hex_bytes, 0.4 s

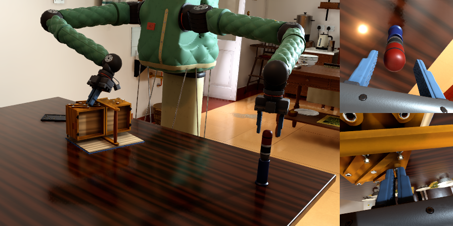R -325 450 1714, -38 77 -51, 80 -1 -61, 6. L 371 429 1356, 0 100 0, 93 0 -38, 59. Camera 631, 1 27 96, 100 -5 0

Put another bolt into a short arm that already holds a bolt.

809809812800800800FFF800800800800800800762
